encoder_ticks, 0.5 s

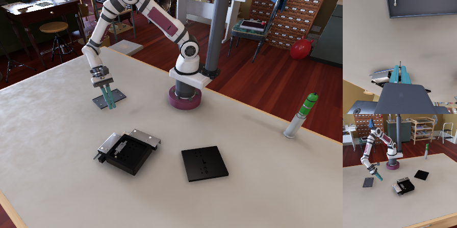R joints 48 41 104 16 66 19, 317 -182 77, 18 49 -85, -94 33 -2, 6. Camera 693 424 652, -59 -43 -68, -60 80 1
2591,2517,3227,2232,2797,2262,6

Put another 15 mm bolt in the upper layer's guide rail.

2520,2657,3168,2453,3027,2076,0
